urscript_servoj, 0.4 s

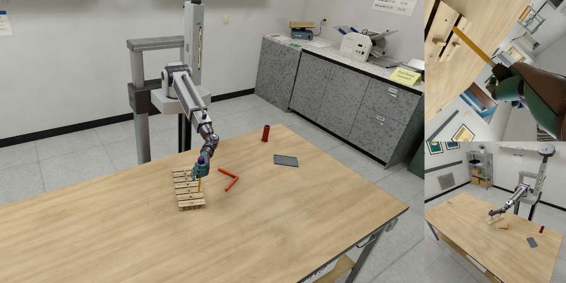R joints 6 72 72 -91 -42 6, 688 -248 948, 6 -99 -10, 97 8 -23, 0, tips 35 65 102, 19 32 73, 5 29 74, -8 26 68, -20 28 67. Torso joints 675. Base. Camera 1591 -749 1815, -69 47 -55, 53 85 6
servoj([0.1132, 1.2620, 0.072, -1.5893, -0.7313, 0.0967])
rq_move(255)
set_thumb([0.035, 0.065, 0.102])
set_index([0.019, 0.032, 0.073])
set_middle([0.005, 0.029, 0.074])
set_ring([-0.008, 0.026, 0.068])
set_little([-0.020, 0.028, 0.067])
set_torso([0.675])
set_base([0.000, 0.000, 0.0000])

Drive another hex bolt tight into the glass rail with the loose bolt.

servoj([0.1133, 1.2536, 0.073, -1.5935, -0.7298, 0.1055])
set_thumb([0.033, 0.068, 0.100])
set_index([0.020, 0.030, 0.068])
set_ring([-0.009, 0.026, 0.065])
set_little([-0.017, 0.029, 0.053])
set_base([0.000, 0.000, -0.0001])
